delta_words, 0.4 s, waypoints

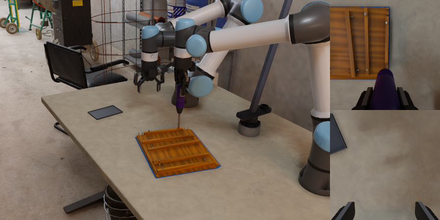R -52 637 1575, 0 100 0, 95 0 32, 83. L 91 570 1426, 0 100 0, -32 0 95, 36. Camera 1547, 2 43 90, 100 -4 0

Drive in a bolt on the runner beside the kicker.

R right 0 L right 0 tipaway 0 close 10
